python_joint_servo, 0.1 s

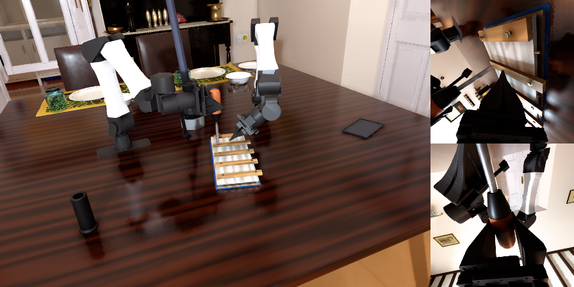R joints 36 -7 148 -50 30 -1, 258 21 167, -9 100 -1, -100 -9 0, 37. L joints 25 12 122 34 39 -15, 272 64 40, -21 -76 -61, 62 38 -69, 0. Camera 1188 -324 542, -84 29 -46, 36 93 -7
right.servo_j([0.620, -0.125, 2.585, -0.870, 0.530, -0.015])
right.gripper.move(0.037)
left.servo_j([0.433, 0.216, 2.129, 0.588, 0.678, -0.253])
left.gripper.move(0.000)

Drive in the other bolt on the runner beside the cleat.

right.gripper.move(0.027)
